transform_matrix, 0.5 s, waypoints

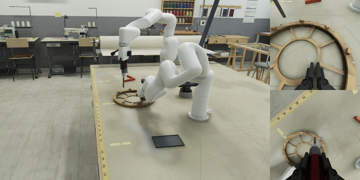R 467 -136 226, 1 -2 -100, -56 -83 1, 32. L 356 45 34, 0 -71 -70, -100 0 -1, 7. Camera 728 1462 645, -20 -91 -35, -98 21 2
right matrix: 0.826 -0.563 0.014 0.467 -0.563 -0.826 -0.017 -0.136 0.021 0.006 -1.000 0.226; gripper: 0.032
left matrix: -0.006 -1.000 0.002 0.356 -0.702 0.003 -0.712 0.045 0.712 -0.006 -0.702 0.034; gripper: 0.007

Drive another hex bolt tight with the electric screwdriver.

right matrix: 0.826 -0.564 0.013 0.490 -0.564 -0.826 -0.014 -0.124 0.018 0.005 -1.000 0.219; gripper: 0.000
left matrix: 0.000 -1.000 -0.001 0.356 -0.707 0.001 -0.707 0.046 0.707 0.001 -0.707 0.030; gripper: 0.008
